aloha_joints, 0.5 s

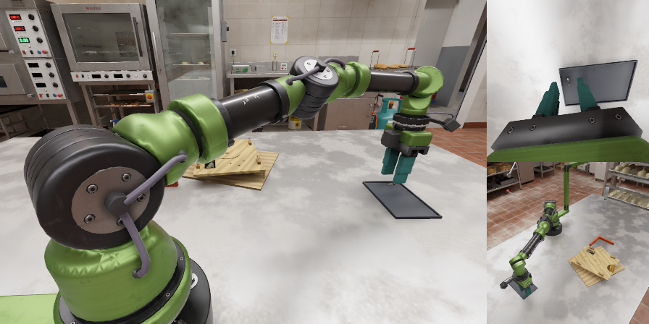R joints 46 78 -57 30 23 103 166, 322 -520 35, 0 0 -100, -100 -3 0, 36. Camera -174 -122 314, 90 -2 -43, -3 -100 -1
[0.797, 1.364, -0.994, 0.522, 0.408, 1.791, 2.892, 0.38]

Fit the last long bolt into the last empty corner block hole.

[0.771, 1.309, -0.941, 0.693, 0.510, 1.658, 2.841, 0.32]
